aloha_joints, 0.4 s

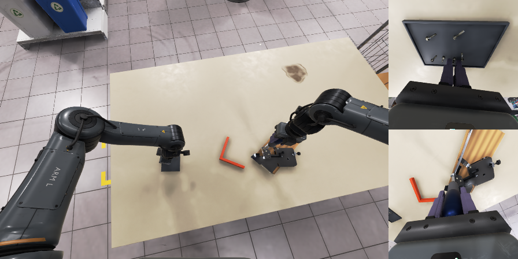R joints 97 61 -121 108 -66 -5 -30, 423 -361 187, 0 -1 -100, -26 -97 1, 35. L joints 74 11 -126 86 -67 -20 -109, 387 158 19, 5 31 -95, -99 16 0, 9. Torso joints 504. Base. Head 0 69. Camera 216 0 852, 36 0 -93, 0 -100 0
[1.289, 0.196, -2.207, 1.509, -1.171, -0.348, -1.895, 0.10, 1.688, 1.061, -2.105, 1.879, -1.148, -0.079, -0.523, 0.37, 0.504, 0.000, 0.000, 0.000, 0.001, 1.201]

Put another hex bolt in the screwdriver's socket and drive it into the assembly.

[1.284, 0.197, -2.211, 1.512, -1.164, -0.359, -1.890, 0.00, 1.683, 1.065, -2.107, 1.883, -1.137, -0.089, -0.524, 0.00, 0.504, 0.000, 0.000, 0.000, 0.002, 1.201]
